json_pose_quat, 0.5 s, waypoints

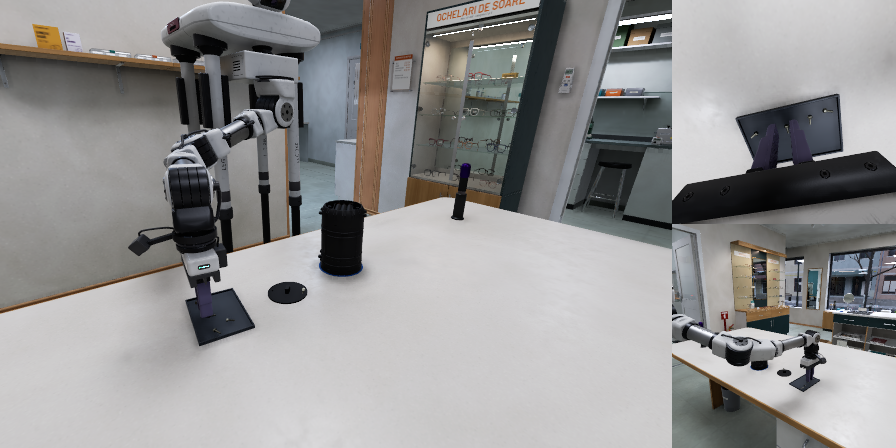R 714 -436 32, 0 0 -100, -99 15 0, 17. Base. Camera 1242 -581 377, -71 62 -34, 65 76 3
{"arm": {"position": [0.714, -0.436, 0.032], "rotation": [0.001, -0.651, 0.759, -0.002], "gripper": 0.017}, "base": [0.000, 0.000, 0.000]}

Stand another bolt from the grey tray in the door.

{"arm": {"position": [0.713, -0.437, 0.017], "rotation": [0.001, -0.659, 0.752, -0.002]}}
